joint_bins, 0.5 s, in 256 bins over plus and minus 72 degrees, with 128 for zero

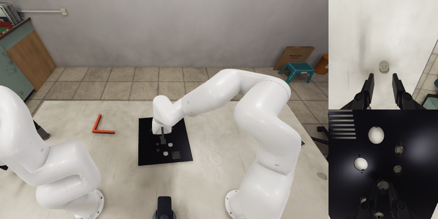R joints 46 21 -1 125 1 34 -141, 404 16 37, 0 0 -100, -10 99 0, 24. L joints -24 14 -45 135 16 37 -72, 215 739 67, 0 0 -100, -16 99 0, 39. Camera -82 0 806, 66 0 -75, 0 -100 0

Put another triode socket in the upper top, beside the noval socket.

128 124 128 128 128 132 130 113 128 128 128 128 128 128 128 110
